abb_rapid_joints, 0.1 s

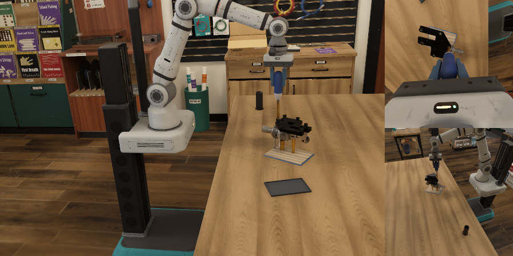R joints 7 18 92 -1 70 -86, 576 -71 316, 0 -2 -100, -98 20 -1, 34. Torso joints 455. Base. Camera 529 -1617 758, -19 91 -38, 98 18 -7
MoveAbsJ [7.4,18.1,92.3,-1.1,69.5,-85.5], vmax, fine, tool0;
g_MoveTo 33.7;
Set_torso [455.0];
Set_base [0.0,0.0,0.0];

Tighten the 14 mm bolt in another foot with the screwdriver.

MoveAbsJ [7.4,18.2,92.3,-1.1,69.3,-85.5], vmax, fine, tool0;
g_MoveTo 0.5;
